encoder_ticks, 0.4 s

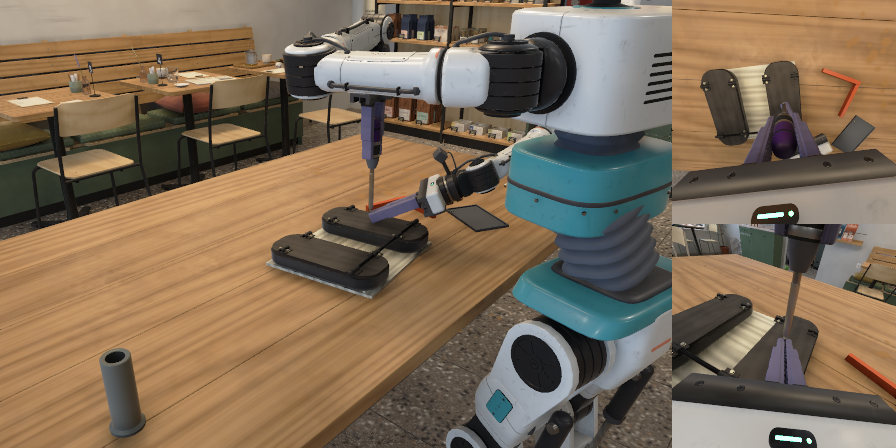R joints 55 17 -103 99 -16 -44 -95, 470 136 59, 63 64 -44, 71 -70 0, 2. L joints 88 34 -81 95 88 -98 -92, 479 145 214, 0 0 -100, 44 -90 0, 32. Torso joints 376. Base. Camera -483 880 565, 76 -51 -40, -55 -83 0
2675,2245,873,3173,1862,1549,971,2,3044,2431,1127,3134,3054,936,996,32,376,0,0,2048

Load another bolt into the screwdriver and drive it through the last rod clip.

2678,2245,869,3171,1874,1548,968,0,3038,2432,1124,3132,3048,942,993,0,376,0,0,2048
